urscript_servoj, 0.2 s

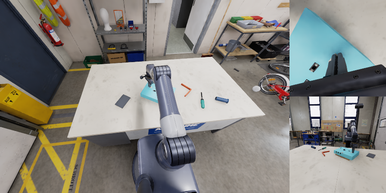R joints -2 79 37 0 64 67, 699 25 81, -1 0 -100, 91 42 -1, 5. Torso joints 586. Base. Head -6 54. Camera 15 146 842, 58 -6 -81, -10 -99 0
servoj([-0.0379, 1.3773, 0.6528, -0.0008, 1.1136, 1.1778])
rq_move(244)
set_torso([0.586])
set_base([0.000, 0.000, 0.0000])
set_head([-0.1031, 0.9414])

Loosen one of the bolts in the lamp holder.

servoj([-0.0377, 1.3773, 0.6524, -0.0015, 1.1153, 1.1805])
rq_move(255)
set_base([0.000, 0.000, -0.0001])
